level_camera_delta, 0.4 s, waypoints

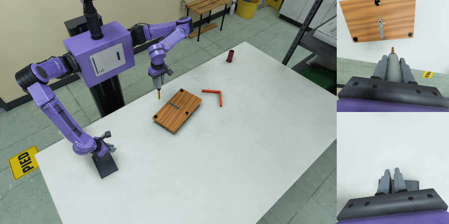R -292 1003 525, 38 86 35, 68 0 -73, 13. L -51 850 854, 1 100 -1, -79 0 -61, 32. Base. Camera 1088, 0 79 61, 100 0 0

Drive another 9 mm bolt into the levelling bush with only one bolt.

R489520427458495543500 L612516585501500500468 B500500500
